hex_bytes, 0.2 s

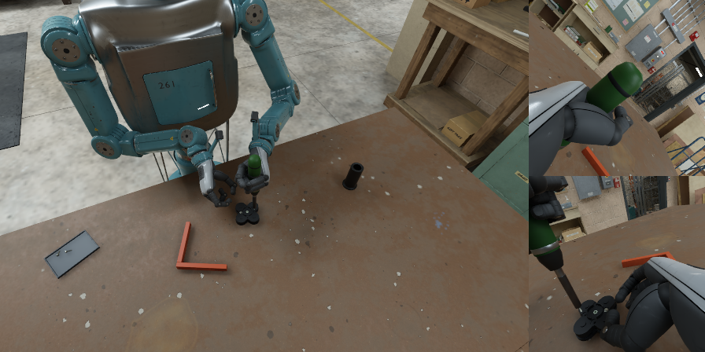R -70 696 452, 78 57 -26, -31 0 -95, 6, tips 18 32 107, 18 62 108, 6 44 74. L -59 554 391, -77 1 -64, -64 -12 76, 0, tips 35 -64 103, 20 -37 68, 6 -38 66. Base. Camera 744, 2 79 61, 100 -3 0

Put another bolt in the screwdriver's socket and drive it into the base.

800800800800800800F13800800800800800800800800800800800800800800800FFF800800800800800800800800800800800800
